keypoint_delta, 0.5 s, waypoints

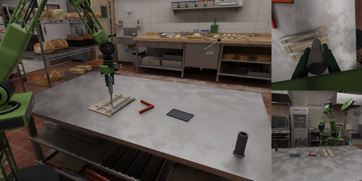R -176 407 1095, 1 100 -1, -54 0 -84, 34. Base. Camera 601, -1 38 93, 100 3 0

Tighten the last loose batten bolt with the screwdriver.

R503503499487499479514499520 B500500500
